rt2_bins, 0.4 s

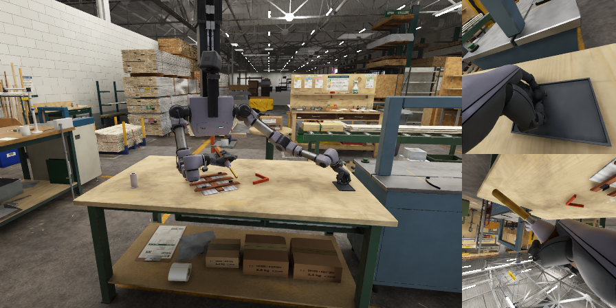R 520 26 1058, 19 80 56, -45 58 -68, 0, tips 35 62 104, 21 37 69, 5 36 69, -11 31 65, -25 29 62. L 416 787 760, 16 -6 -98, 11 -99 8, 0, tips 16 -35 108, 22 -57 109, 5 -43 74, -11 -40 66, -27 -38 59. Base. Camera 1719 -316 1384, -93 25 -26, 26 97 0

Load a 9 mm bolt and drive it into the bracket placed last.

0 128 128 128 128 128 128 255 128 128 128 128 128 128 128 128 128 128 128 128 128 128 128 128 128 128 128 128 128 255 128 126 127 128 130 127 128 128 127 128 128 127 128 128 128 128 128 128
